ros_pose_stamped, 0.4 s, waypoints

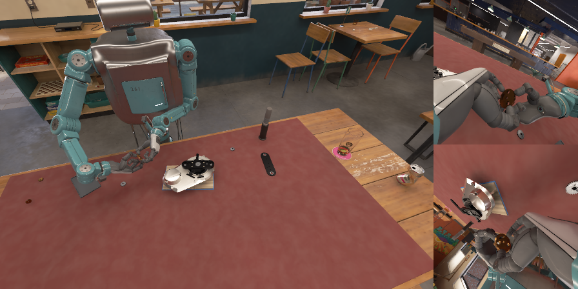R 425 -78 141, -32 88 35, -12 32 -94, 22, tips 16 21 107, 17 72 108, 6 45 63. L 433 -84 134, 37 -85 -38, -92 -39 -2, 25, tips 16 -18 107, 17 -73 108, 6 -44 74. Base. Camera 1122 76 850, -67 21 -71, 29 96 1
right_pose: {position: {x: 0.4248, y: -0.0776, z: 0.1409}, orientation: {x: -0.564, y: -0.098, z: 0.146, w: 0.807}}
right_gripper: {position: 0.0223}
right_thumb: {thumb_x: 0.0163, thumb_y: 0.0210, thumb_z: 0.1068}
right_index: {index_x: 0.0166, index_y: 0.0715, index_z: 0.1079}
right_middle: {middle_x: 0.0064, middle_y: 0.0451, middle_z: 0.0625}
left_pose: {position: {x: 0.4328, y: -0.0840, z: 0.1344}, orientation: {x: 0.690, y: -0.462, z: 0.470, w: 0.299}}
left_gripper: {position: 0.0247}
left_thumb: {thumb_x: 0.0164, thumb_y: -0.0183, thumb_z: 0.1065}
left_index: {index_x: 0.0167, index_y: -0.0725, index_z: 0.1078}
left_middle: {middle_x: 0.0063, middle_y: -0.0436, middle_z: 0.0737}
base: {forward: 0.0000, left: 0.0000, turn_left: 0.000}

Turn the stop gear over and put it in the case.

right_pose: {position: {x: 0.4249, y: -0.0778, z: 0.1410}, orientation: {x: -0.564, y: -0.098, z: 0.146, w: 0.807}}
right_gripper: {position: 0.0073}
right_thumb: {thumb_x: 0.0169, thumb_y: 0.0269, thumb_z: 0.1050}
right_index: {index_x: 0.0180, index_y: 0.0645, index_z: 0.1058}
right_middle: {middle_x: 0.0064, middle_y: 0.0451, middle_z: 0.0624}
left_pose: {position: {x: 0.4327, y: -0.0841, z: 0.1344}, orientation: {x: 0.690, y: -0.463, z: 0.470, w: 0.299}}
left_gripper: {position: 0.0201}
left_thumb: {thumb_x: 0.0164, thumb_y: -0.0214, thumb_z: 0.1055}
left_index: {index_x: 0.0165, index_y: -0.0708, index_z: 0.1066}
left_middle: {middle_x: 0.0063, middle_y: -0.0436, middle_z: 0.0708}
base: {forward: -0.0001, left: 0.0002, turn_left: 0.000}
